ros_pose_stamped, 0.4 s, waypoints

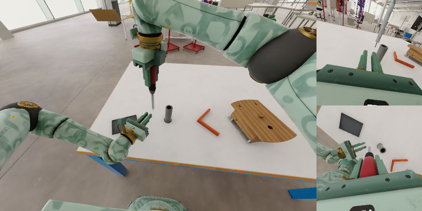R 509 66 1067, 1 3 -100, 86 -51 0, 35. L 486 90 874, 90 -43 -9, -42 -90 6, 13. Base. Head 6 48. Camera 176 9 1297, 67 6 -74, 10 -100 0
right_pose: {position: {x: 0.5093, y: 0.0659, z: 1.0668}, orientation: {x: -0.869, y: -0.495, z: -0.012, w: 0.008}}
right_gripper: {position: 0.0348}
left_pose: {position: {x: 0.4856, y: 0.0899, z: 0.8742}, orientation: {x: 0.725, y: -0.139, z: 0.653, w: 0.168}}
left_gripper: {position: 0.0130}
base: {forward: 0.0000, left: 0.0000, turn_left: 0.000}
head: {pan: 0.096, tilt: 0.833}

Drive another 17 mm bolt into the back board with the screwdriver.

right_pose: {position: {x: 0.5082, y: -0.0084, z: 1.0663}, orientation: {x: -0.869, y: -0.495, z: -0.012, w: 0.008}}
right_gripper: {position: 0.0242}
left_pose: {position: {x: 0.4808, y: 0.1114, z: 0.8654}, orientation: {x: 0.788, y: 0.050, z: 0.538, w: 0.294}}
left_gripper: {position: 0.0190}
